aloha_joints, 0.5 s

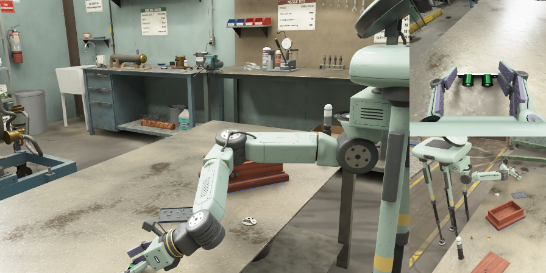R joints -20 92 -104 97 -147 90 106, 624 549 787, 80 27 -53, 32 -95 0, 83. Torso joints 581. Base. Camera -36 1133 1359, 55 -79 -27, -82 -57 -3
[-0.347, 1.608, -1.810, 1.696, -2.557, 1.562, 1.849, 0.70, 0.581, 0.000, 0.000, 0.000]

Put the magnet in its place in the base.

[-0.318, 1.628, -1.755, 1.710, -2.476, 1.559, 1.796, 0.61, 0.581, 0.000, 0.000, 0.000]
